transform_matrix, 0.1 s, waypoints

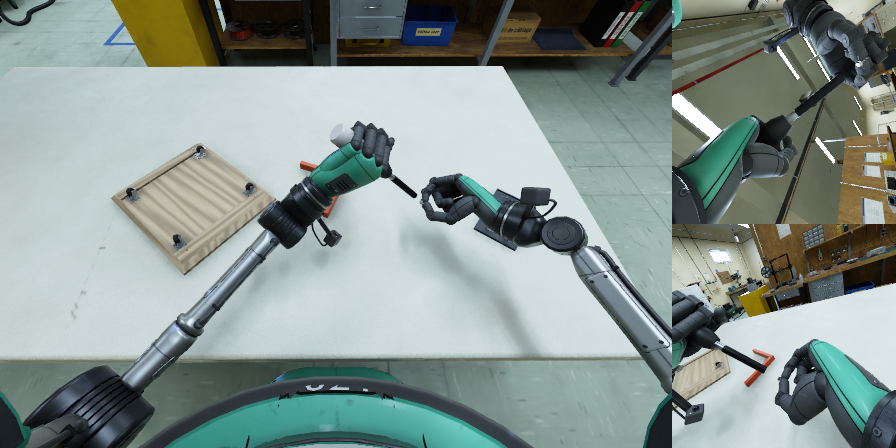R 439 -161 124, 9 83 -55, 100 -5 8, 0, tips 18 40 106, 19 53 107, 6 44 67, -10 42 60, -22 41 54. L 495 -69 258, 91 -36 22, 42 74 -53, 0, tips 35 -64 102, 20 -37 68, 6 -36 68, -9 -32 64, -22 -31 61. Base. Head 0 52. Camera 112 0 562, 54 0 -84, 0 -100 0
right matrix: -0.035 0.996 0.085 0.439 0.549 -0.052 0.834 -0.161 0.835 0.076 -0.545 0.124; gripper: 0.000; thumb: 0.018 0.040 0.106; index: 0.019 0.053 0.107; middle: 0.006 0.044 0.067; ring: -0.010 0.042 0.060; little: -0.022 0.041 0.054
left matrix: -0.028 0.422 0.906 0.495 -0.573 0.736 -0.361 -0.069 -0.819 -0.529 0.222 0.258; gripper: 0.000; thumb: 0.035 -0.064 0.102; index: 0.020 -0.037 0.068; middle: 0.006 -0.036 0.068; ring: -0.009 -0.032 0.064; little: -0.022 -0.031 0.061
base: 0.000 0.000 0.000
head: 0.001 0.908

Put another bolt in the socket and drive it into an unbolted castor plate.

right matrix: -0.035 0.996 0.085 0.438 0.549 -0.052 0.834 -0.160 0.835 0.076 -0.545 0.124; thumb: 0.018 0.041 0.105; index: 0.020 0.051 0.106; middle: 0.006 0.044 0.068; ring: -0.010 0.041 0.060; little: -0.021 0.041 0.054
left matrix: -0.034 0.414 0.910 0.495 -0.572 0.739 -0.357 -0.061 -0.820 -0.532 0.212 0.265; thumb: 0.035 -0.066 0.102; index: 0.021 -0.045 0.056; middle: 0.005 -0.044 0.060; ring: -0.011 -0.041 0.055; little: -0.022 -0.039 0.048
base: 0.000 -0.001 0.000
head: 0.003 0.908
